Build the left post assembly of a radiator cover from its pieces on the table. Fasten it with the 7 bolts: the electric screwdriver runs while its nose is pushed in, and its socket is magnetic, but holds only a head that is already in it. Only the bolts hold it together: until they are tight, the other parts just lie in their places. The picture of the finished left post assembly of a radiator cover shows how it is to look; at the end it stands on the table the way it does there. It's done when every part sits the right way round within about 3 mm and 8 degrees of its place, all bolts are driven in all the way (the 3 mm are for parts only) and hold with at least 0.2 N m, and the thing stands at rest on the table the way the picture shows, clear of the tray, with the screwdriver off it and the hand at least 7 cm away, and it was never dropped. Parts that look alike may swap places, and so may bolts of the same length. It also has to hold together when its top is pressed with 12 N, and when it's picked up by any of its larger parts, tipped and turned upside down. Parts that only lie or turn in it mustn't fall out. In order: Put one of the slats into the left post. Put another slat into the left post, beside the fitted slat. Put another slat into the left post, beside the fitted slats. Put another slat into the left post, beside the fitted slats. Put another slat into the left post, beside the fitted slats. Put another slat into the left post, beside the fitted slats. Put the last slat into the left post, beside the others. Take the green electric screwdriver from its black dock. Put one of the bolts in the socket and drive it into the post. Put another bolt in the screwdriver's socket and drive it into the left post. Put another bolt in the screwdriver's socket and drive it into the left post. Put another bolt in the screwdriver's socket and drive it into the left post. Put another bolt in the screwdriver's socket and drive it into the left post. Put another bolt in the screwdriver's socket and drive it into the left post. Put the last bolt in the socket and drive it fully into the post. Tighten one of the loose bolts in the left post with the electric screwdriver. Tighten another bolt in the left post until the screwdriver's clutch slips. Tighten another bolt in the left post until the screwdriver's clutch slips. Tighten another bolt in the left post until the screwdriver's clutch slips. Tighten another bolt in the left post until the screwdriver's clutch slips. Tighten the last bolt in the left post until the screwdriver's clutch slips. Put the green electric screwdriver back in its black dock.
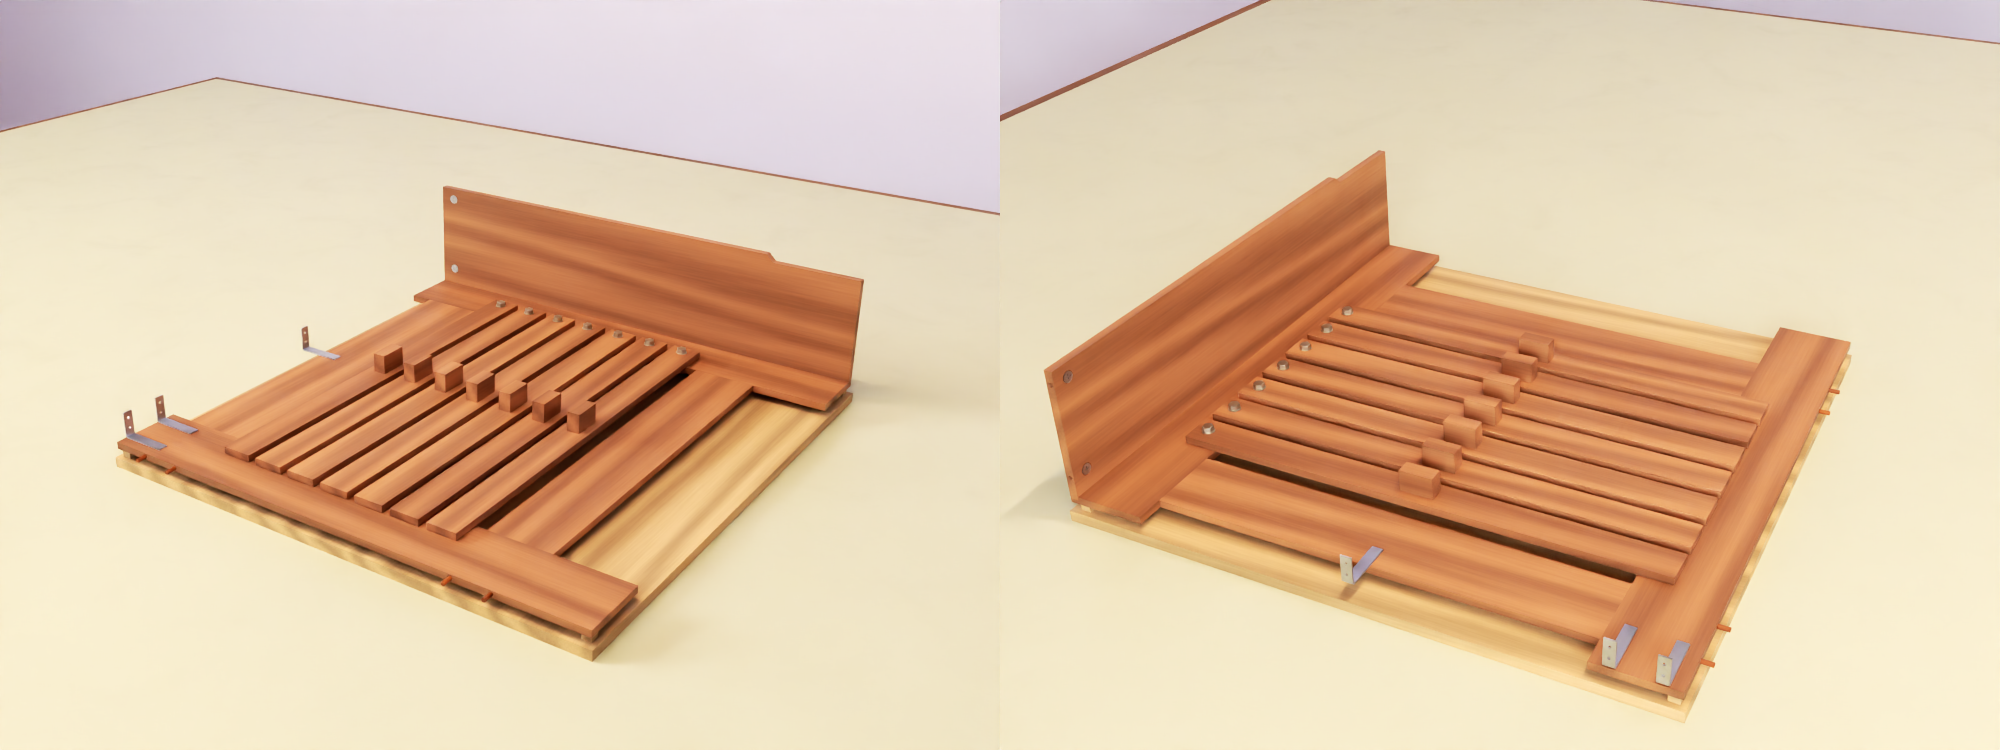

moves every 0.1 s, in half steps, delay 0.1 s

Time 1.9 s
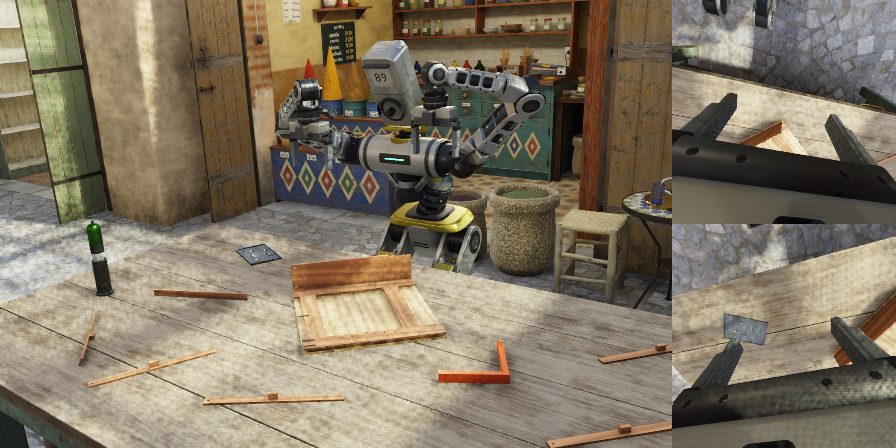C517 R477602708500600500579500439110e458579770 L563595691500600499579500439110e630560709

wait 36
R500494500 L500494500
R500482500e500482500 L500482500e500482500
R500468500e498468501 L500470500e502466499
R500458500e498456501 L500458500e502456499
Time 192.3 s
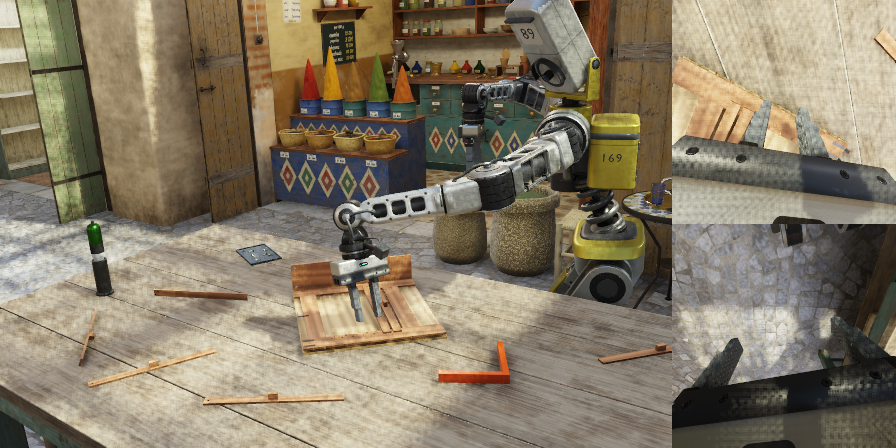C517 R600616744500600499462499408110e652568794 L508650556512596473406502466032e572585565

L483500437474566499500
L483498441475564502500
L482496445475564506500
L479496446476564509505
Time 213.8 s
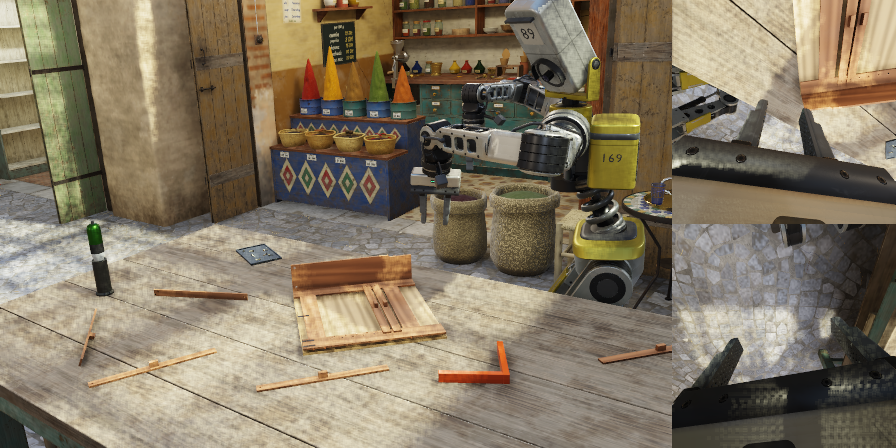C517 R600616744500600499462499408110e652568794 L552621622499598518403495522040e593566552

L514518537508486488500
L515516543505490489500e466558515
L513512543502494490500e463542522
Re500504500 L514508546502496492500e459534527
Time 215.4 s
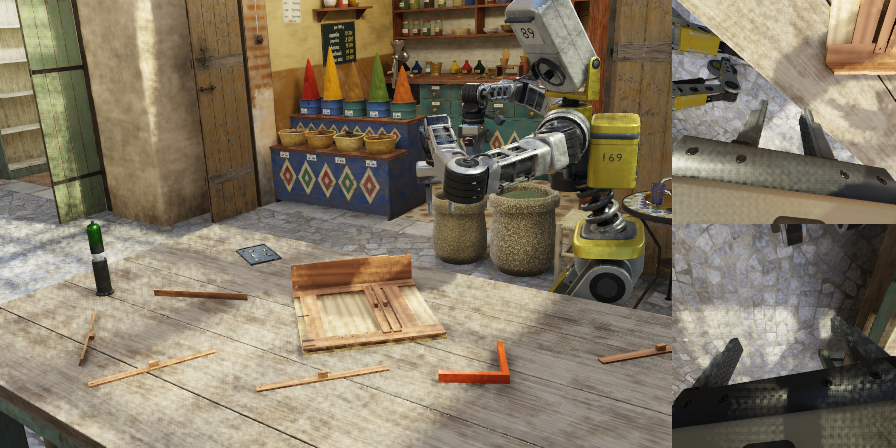C517 R600616744500600499462499408110e652568794 L560623651503600505401503513040e561584577

L500494504493500506500e489484515
L500498504494500504500
L498498504496500503500
hold
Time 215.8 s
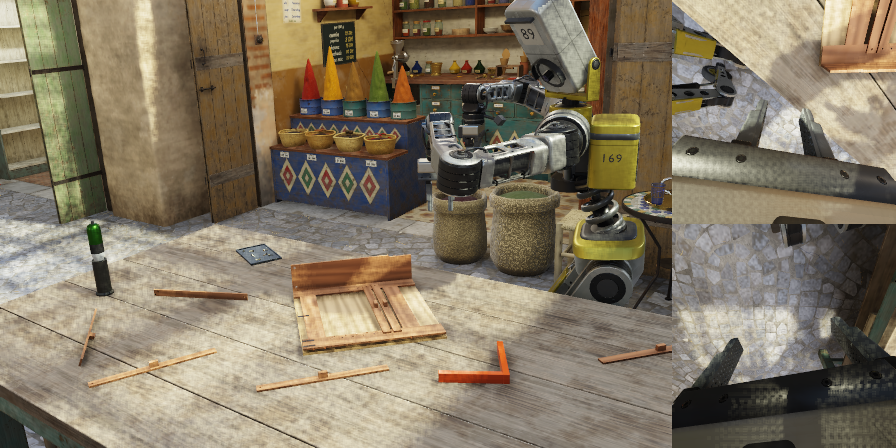C517 R600616744500600499462499408110e652568794 L560622652500600500401500513040e559581580

hold
hold
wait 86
L493502492500502500500
L482506478497504501500
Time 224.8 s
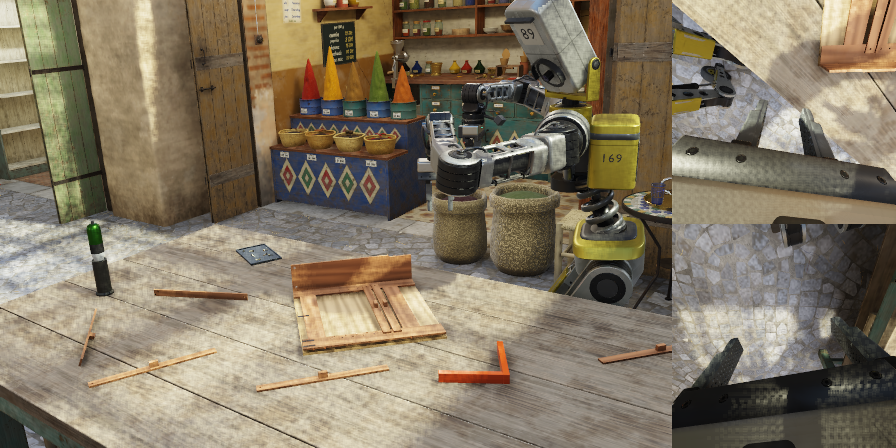C517 R600616744500600499462499408110e652568794 L560622652499600500401499513040e558581581

L467510462496506500500
L452512451496508500500
L441514442493510501500
L435516432492512503500
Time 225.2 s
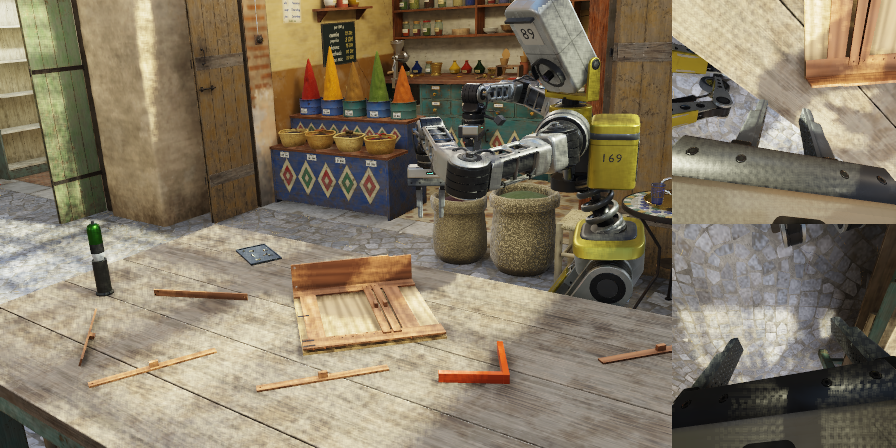C517 R600616744500600499462499408110e652568794 L551624643499600497402500518040e562581575

L431518426492512503500e530494463
L430518423492512503500
L432518424492512503500
L434520423492512503500
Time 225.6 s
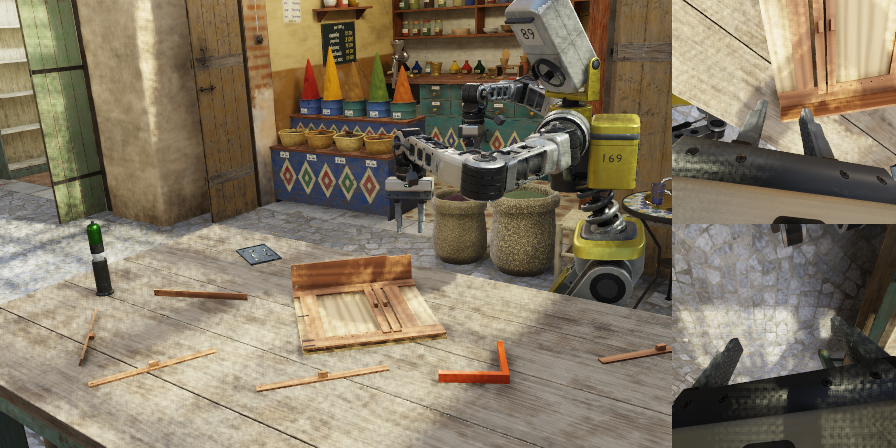C517 R600616744500600499462499408110e652568794 L534629624497599490404500528040e570581566

L434520423492514503500
L434518423491514505500
L434518423491514505500
L436518419491514505500
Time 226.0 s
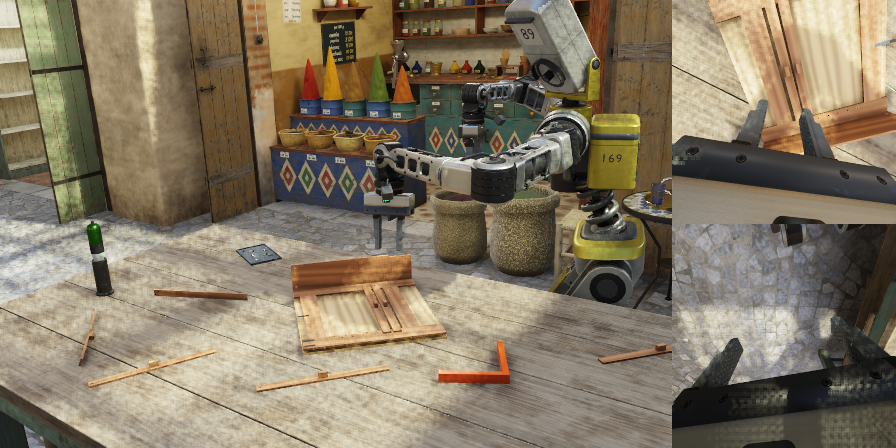C517 R600616744500600499462499408110e652568794 L521632609494599485407500537040e573581564

L443520414491514505500
L452522409490516507500
L463522405487524509505
L471524401481536513500
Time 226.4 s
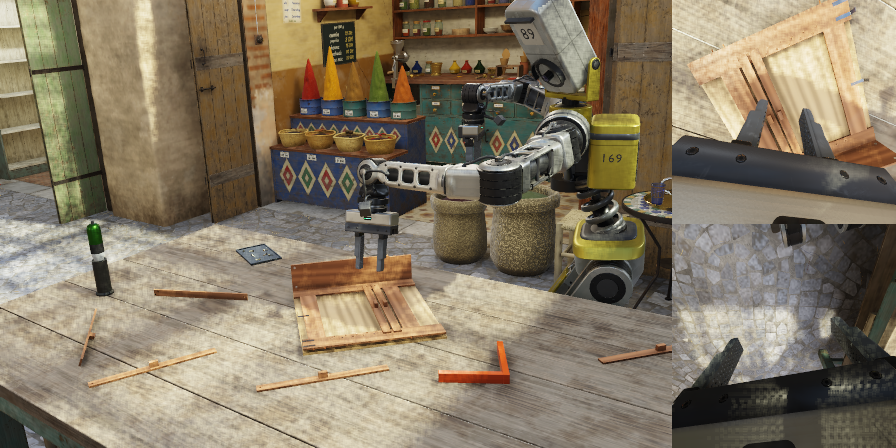C517 R600616744500600499462499408110e652568794 L510637589489597479412500548040e575582562

L483524399476544518500
L496524401477548520500
L509524405480548524500
L523524409482546525500
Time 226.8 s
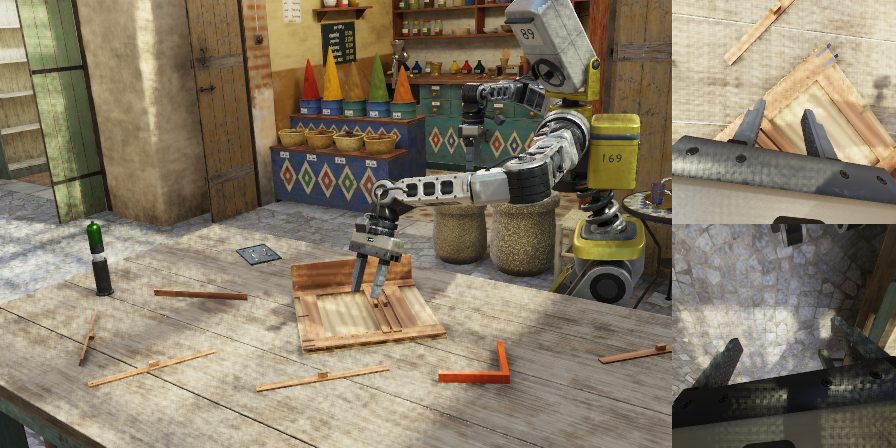C517 R600616744500600499462499408110e652568794 L507642567468590471433500574045e586580554

L528522412484546525503
L527520413486546525500e584470475
L521518422488544525500
L515518434493540525500
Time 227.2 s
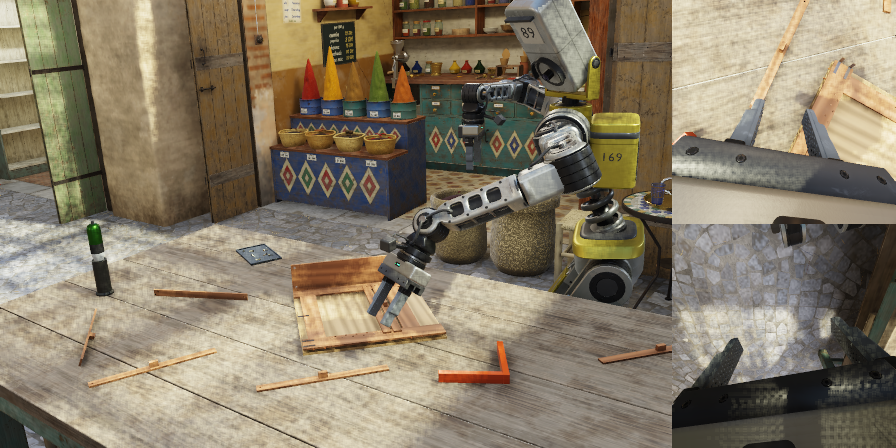C517 R600616744500600499462499408110e652568794 L513647548443578476463501593048e606573547

L516520452496530518500
L511520472498514510500
L506518487500504504505
L502510496502500501500
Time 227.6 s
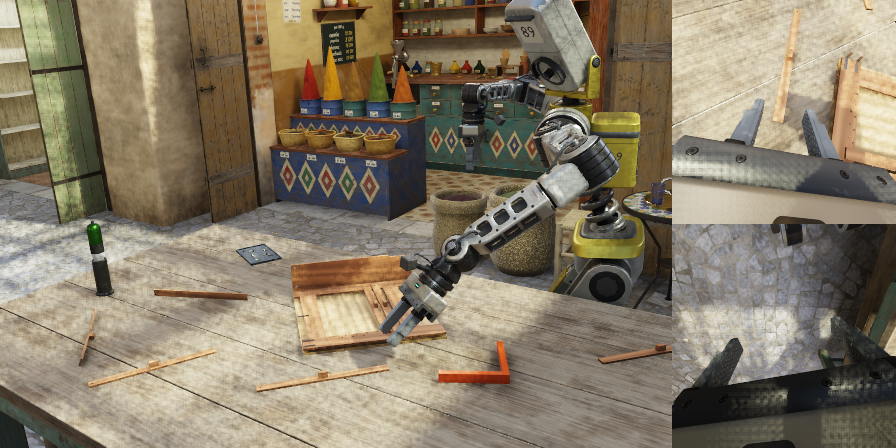C517 R600616744500600499462499408110e652567794 L516652538431571485480501598048e613571546

hold
L499500502500500500497
L499500502
hold
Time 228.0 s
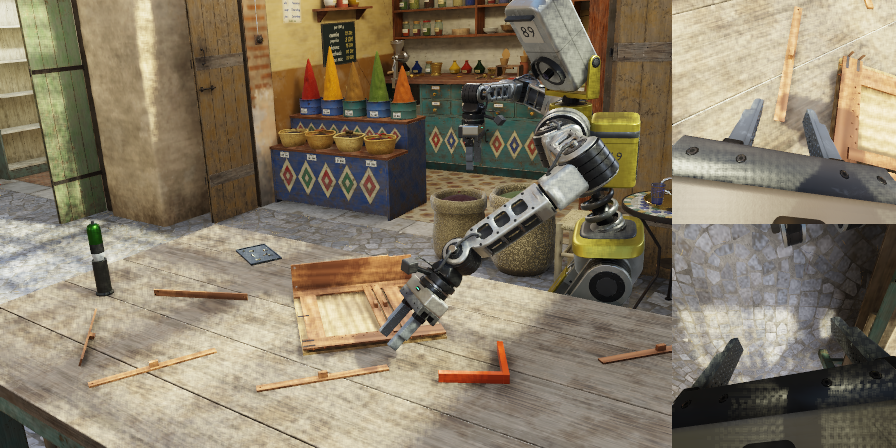C517 R600616744500600499462499408110e652567794 L516653538431571486480500598050e612572546

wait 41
L498504499
L488518497
L480532495
L473542496500498500500
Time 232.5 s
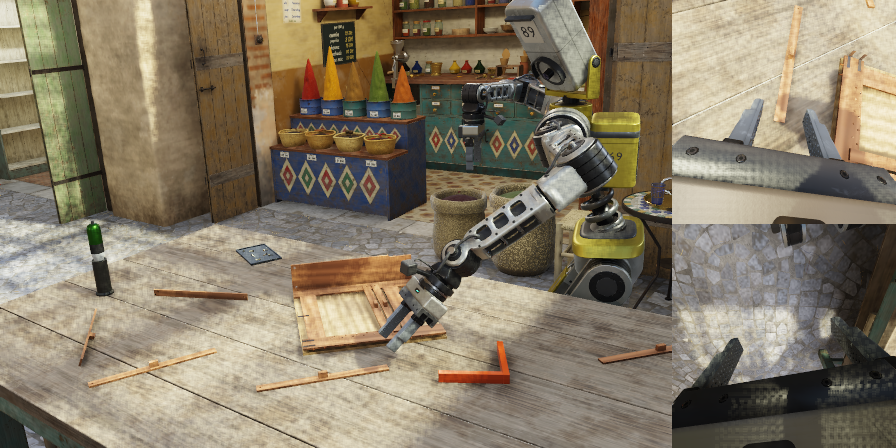C517 R600616744500600499462499408110e652567794 L515654538431571485480500598050e611573546

L473544496498498499494
L479536497
L488528497500500500490
L495524497
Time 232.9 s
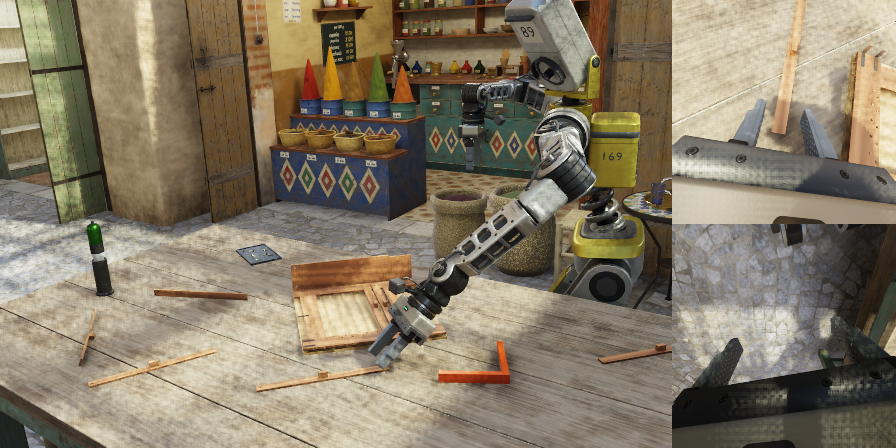C517 R600616744500600499462499408110e652567794 L509663537431571485479501598044e602578547

L498520499
L499512502
hold
L501506503501500498492
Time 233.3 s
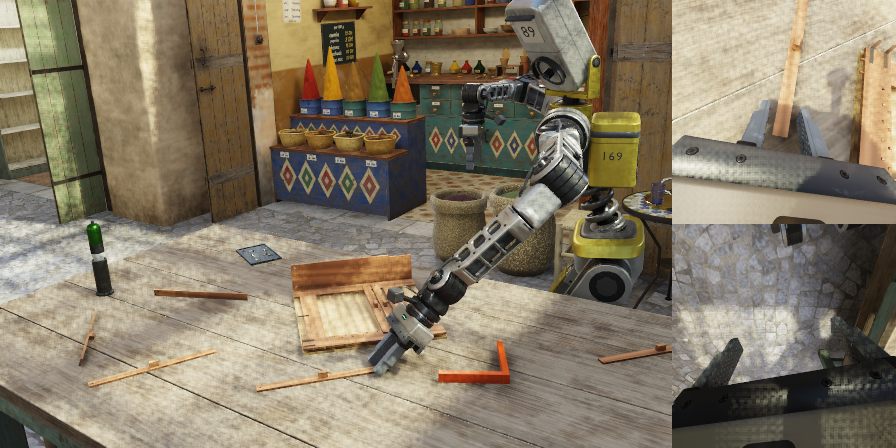C517 R600616744500600499462499408110e652567794 L508667537430570485479501598034e600580548

hold
L502506496
L502506496498500499496
hold
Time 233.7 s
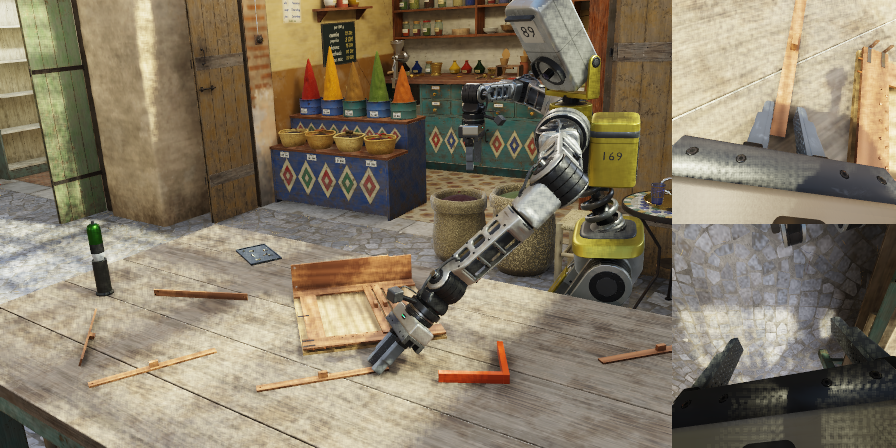C517 R600616744500600499462499408110e652567794 L508667538430570485479500598026e600580548

hold
L502506496499498497497
hold
L503506495
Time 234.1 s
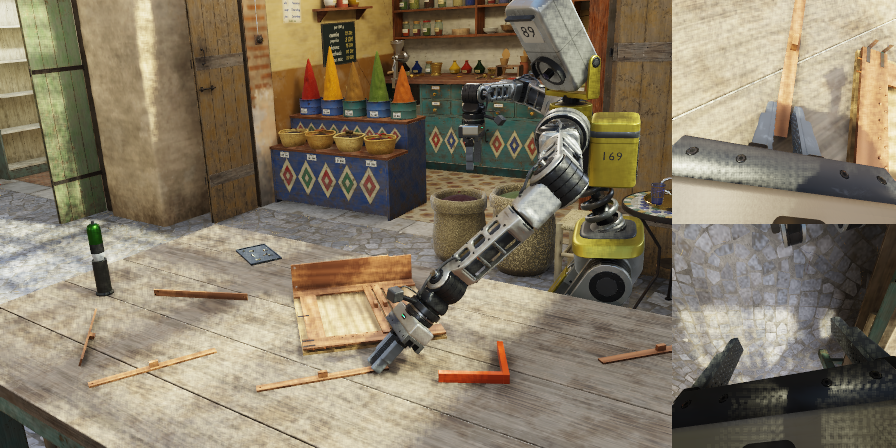C517 R600616744500600499462499408110e652567794 L508667538430570485479500598020e600580548

L503506495498500499496
hold
hold
L503506495499500497493
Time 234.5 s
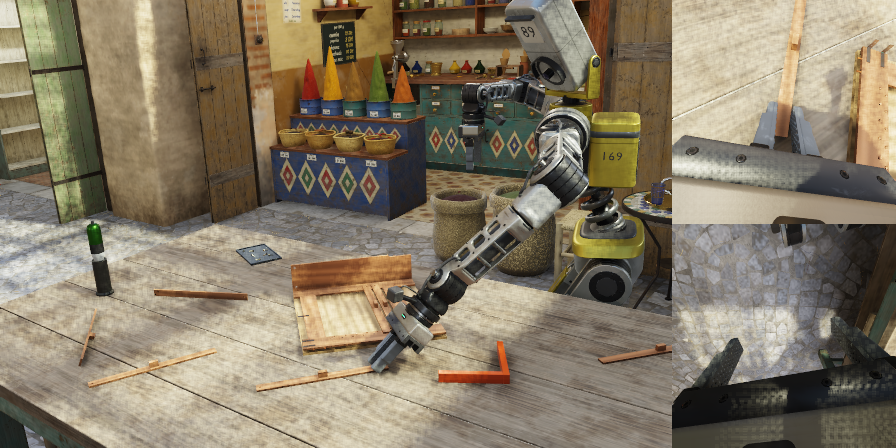C517 R600616744500600499462499408110e652567794 L508667538430570485480500598018e600580548

hold
hold
hold
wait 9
L520506505
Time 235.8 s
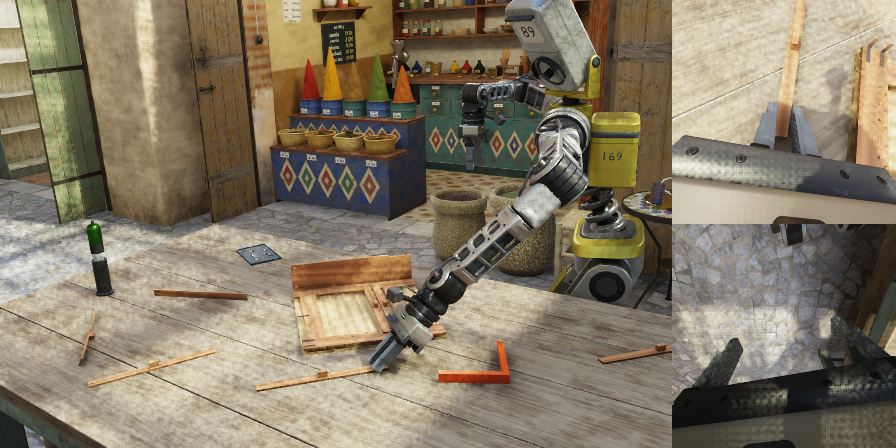C517 R600616744500600499462499408110e652567794 L508667538430570486480500598017e600580548

L540506519e543508489
L557506533
L565506539
L563508540
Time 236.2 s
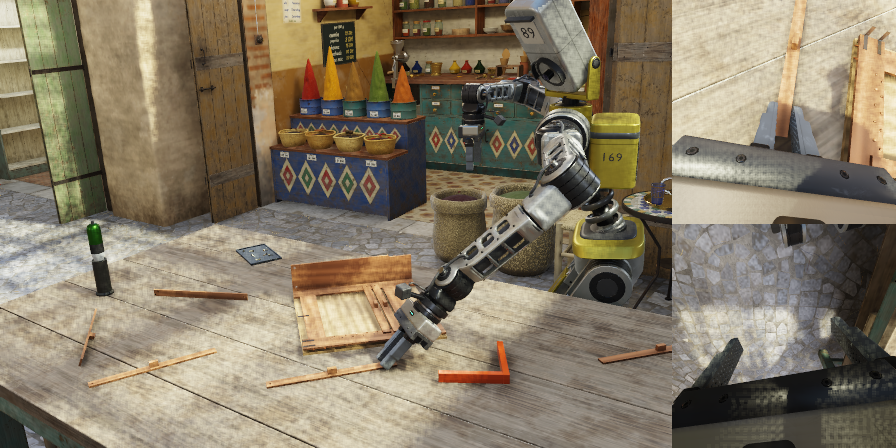C517 R600616744500600499462499408110e652568794 L515667541430570484479502598017e607581546

L561508540
L565506537
L563506536501500498500
L553506529
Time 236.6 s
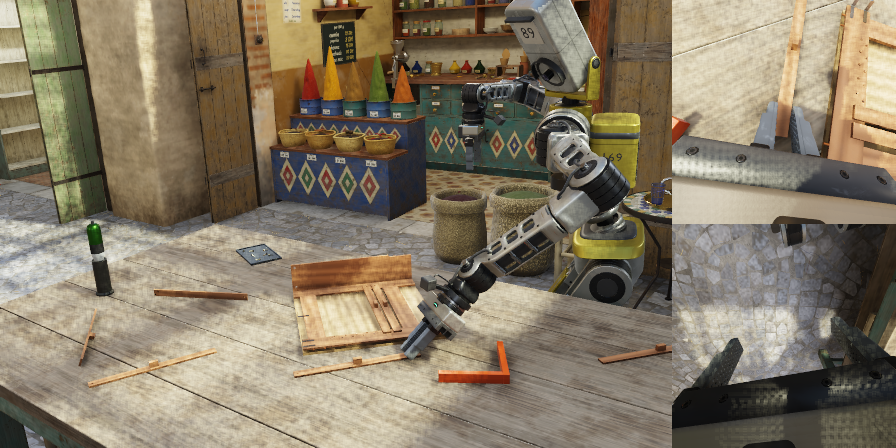C517 R600616744500600499462499408110e652568794 L529667550430570484479501598017e622582545

L539506520e537510502
L525506512
hold
hold
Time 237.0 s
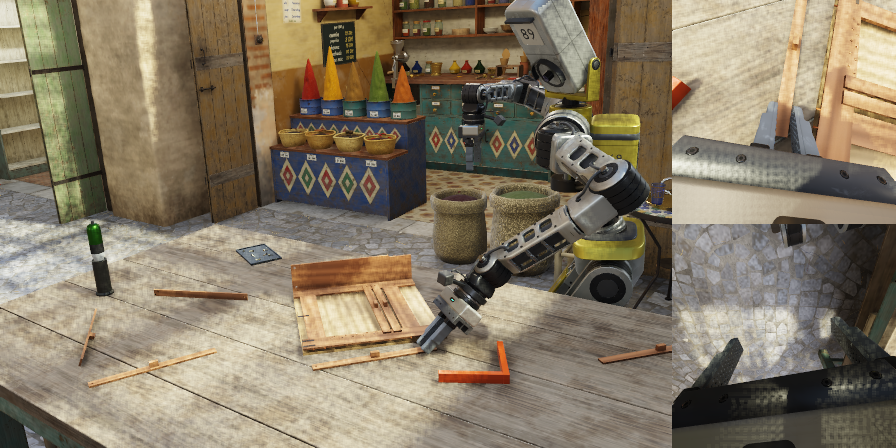C517 R600616744500600499462499408110e652568794 L535667554430570484479501598017e627584545

hold
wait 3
L504504500501500498523
L504502500
L504488502
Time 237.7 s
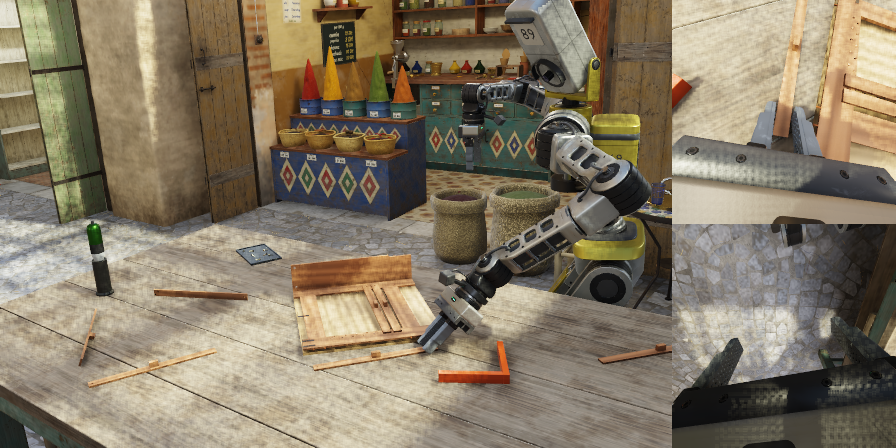C517 R600616744500600499462499408110e652568794 L536667554430570484478501598037e628584545

L500466504
L499452502
L500452500
L499464497
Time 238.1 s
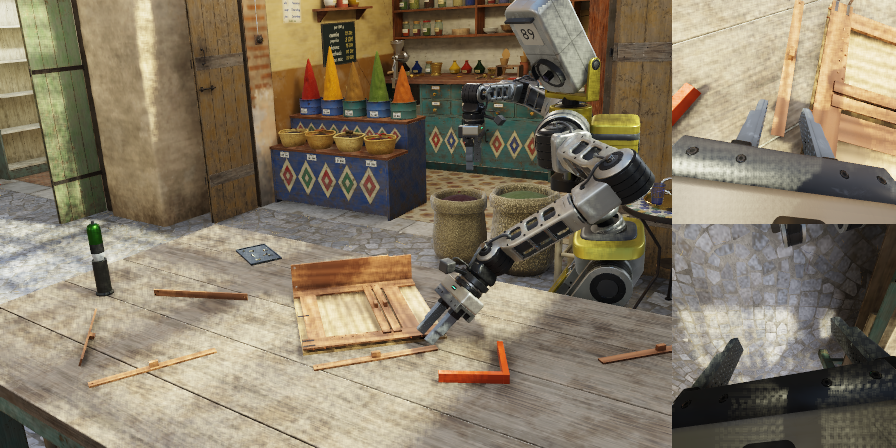C517 R600616744500600499462499408110e652568794 L536659555431570485479501598040e629578545

L499484497
hold
hold
L500500500
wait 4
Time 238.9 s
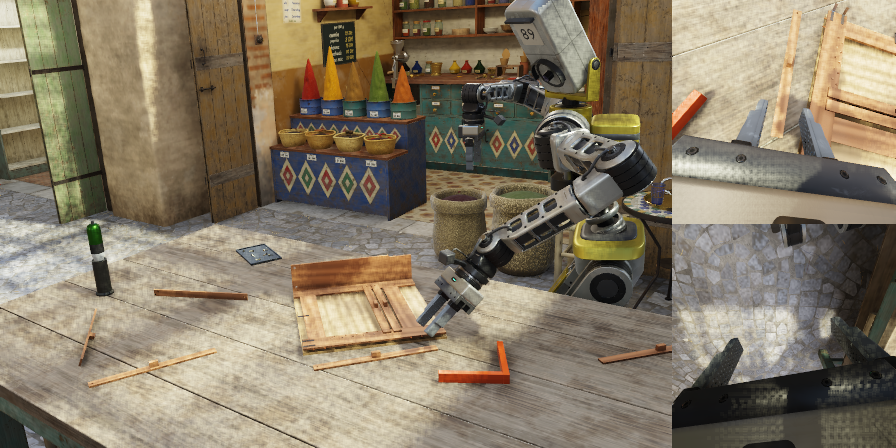C517 R600616744500600499462499408110e652568794 L536656554431570485479501598040e630574545

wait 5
L500496500
L494478504
L484460510501498498500e491476500
L466462526504488486500
L447474543507478477500e414492500
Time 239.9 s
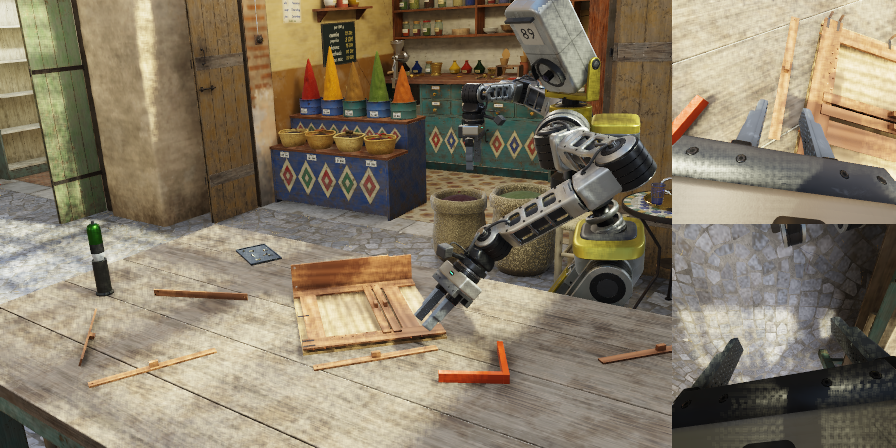C517 R600616744500600499462499408110e652568794 L534651555431571484478501598040e629572545

L434486557508474473500
L429486562511474472500
L433486564511474472500
L437486568513474473500
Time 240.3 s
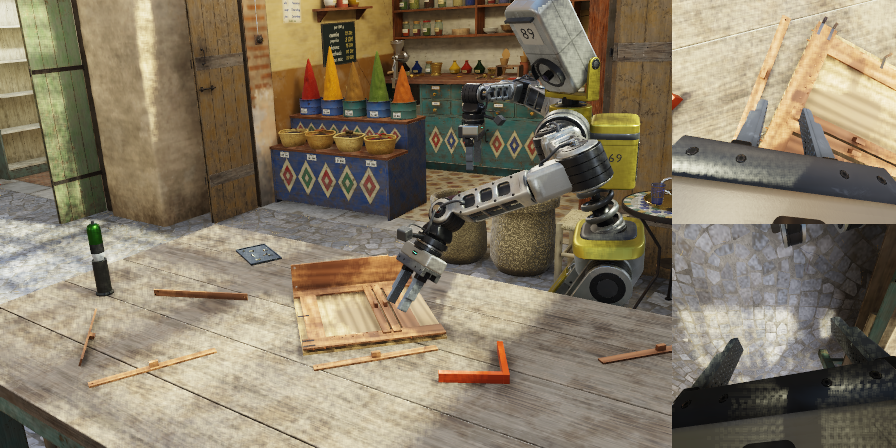C517 R600616744500600499462499408110e652568794 L519646568452585478459500591040e601575548

L447484577515472472500
L461484583517470473500
L486484591518472475500
L510482593516478479500e445504538
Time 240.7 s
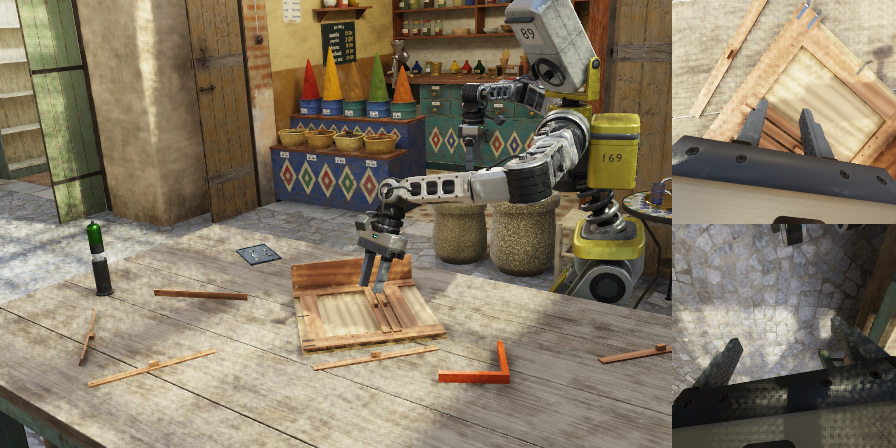C517 R600616744500600499462499408110e652568794 L509643583473594481442500582040e584581555

L529482593511484485500
L544486591509488491500
L556490583505490494500
L564492576505492494500
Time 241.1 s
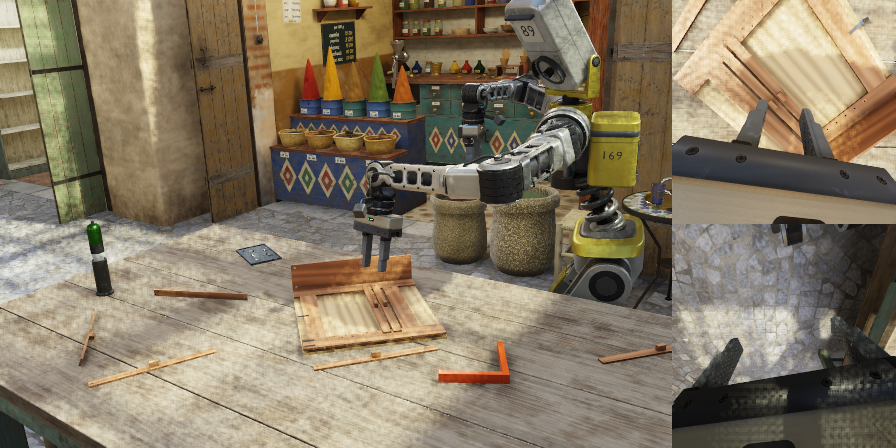C517 R600616744500600499462499408110e652567794 L515640604487598487432500573040e575582562

L568490576507494494500
L570490577507494494500e485496513
L574492574505494494500
L574492572505494494500
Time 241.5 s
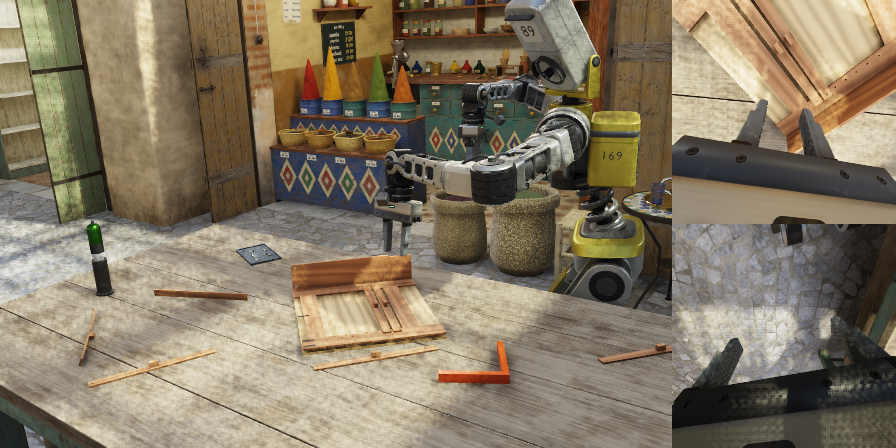C517 R600616744500600499462499408110e652567794 L530637621491599491428500569040e572582564

L573494571507492494500
L573494571507492494500
L573488571507494494500e468500536
L566480571505494494500
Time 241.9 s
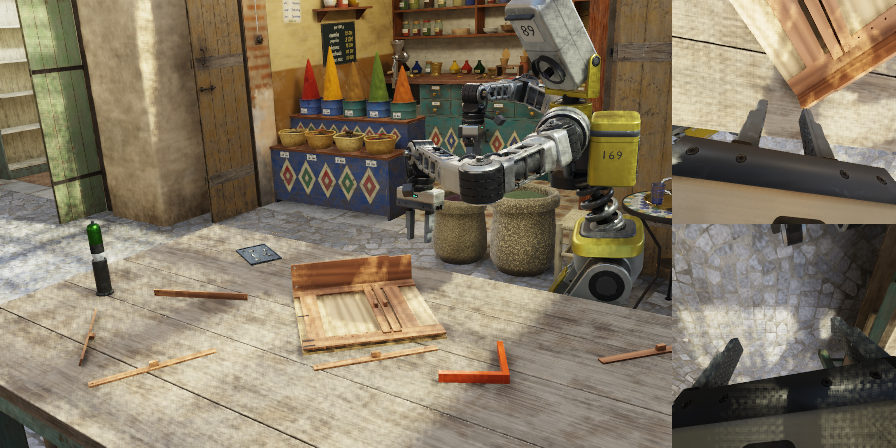C517 R600616744500600499462499408110e652567794 L546636637495600495424499565040e567583570

L558466565505494494500
L548454553504494495500
L528446526504498497500
L511446505
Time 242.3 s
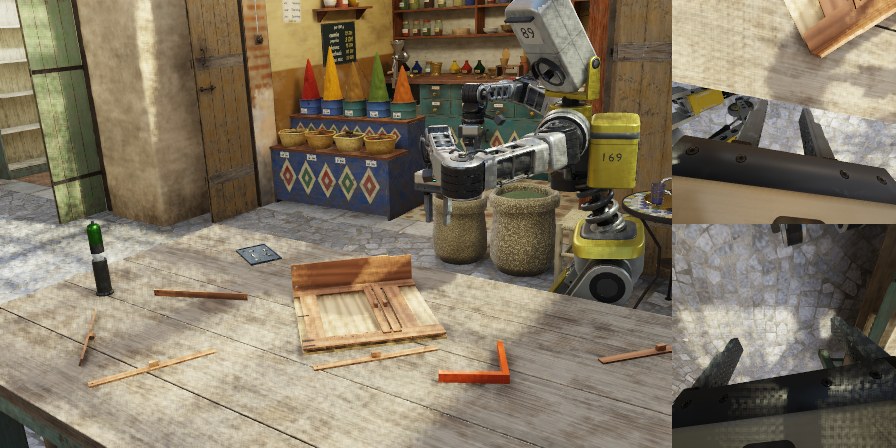C517 R600616744500600499462499408110e652568794 L559629651499600499421499561040e559582580

L501468498
hold
hold
hold
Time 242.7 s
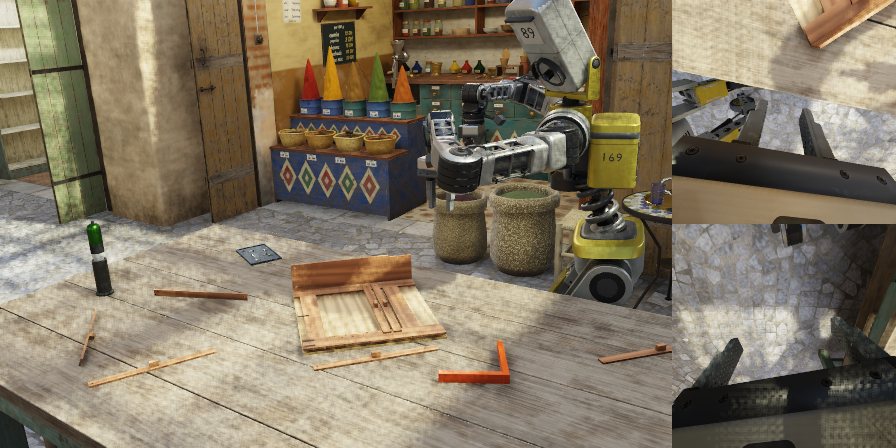C517 R600616744500600499462499408110e652568794 L560621652499600500421499562040e559579581

hold
L500500500500498500500
L500500500500494500500
L500500500500484500500
L500502500500468500500
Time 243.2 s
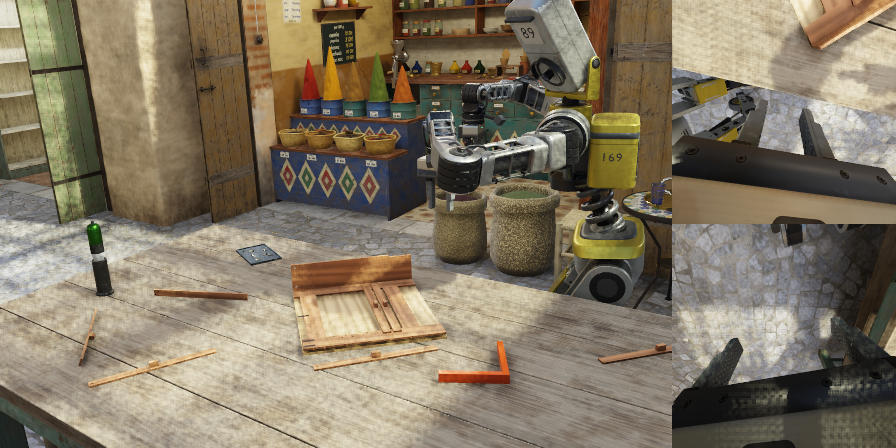C517 R600616744500600499462499408110e652568794 L560621652499600500419500559040e559579581

L498502499500454500500
L497502501500448500500
L497502501500450500500
L500502500500460500500
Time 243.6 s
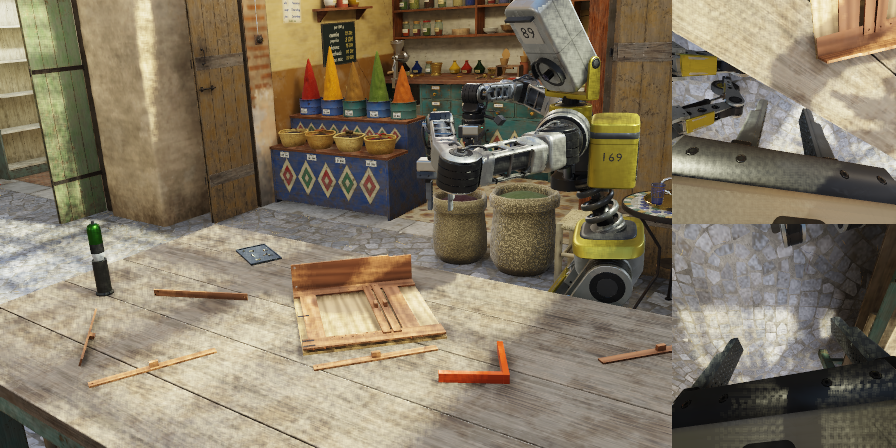C517 R600616744500600499462499408110e652568794 L560622652499600500404499528040e559580581

L500502500500476500500
hold
hold
L500498500500500500500
hold
